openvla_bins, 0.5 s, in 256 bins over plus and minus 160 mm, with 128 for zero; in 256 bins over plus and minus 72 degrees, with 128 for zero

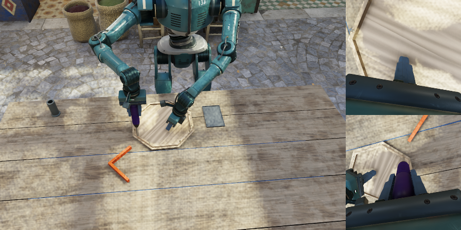R -169 -9 1187, -1 67 74, -100 6 -7, 33. L -21 63 1338, -38 63 68, 39 -56 73, 0. Base. Camera 1064, 0 -67 -75

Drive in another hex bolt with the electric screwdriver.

134 112 105 128 128 128 0 128 128 128 128 128 128 0 128 128 128
